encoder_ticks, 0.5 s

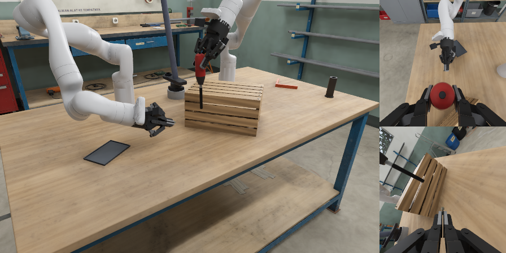R joints -58 64 -36 98 -26 64 82, 462 -332 108, 4 91 -41, 55 -36 -75, 2. L joints 18 41 -45 67 5 53 -139, 481 -198 319, 0 -59 -81, -100 1 -1, 37. Camera 1244 -787 534, -73 52 -44, 58 82 0
1389,2773,1642,3162,1749,2773,2979,2,2252,2514,1541,2807,2106,2647,472,37

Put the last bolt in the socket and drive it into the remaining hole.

1359,2947,1506,3128,1803,2767,3293,0,2252,2514,1541,2806,2106,2649,472,27
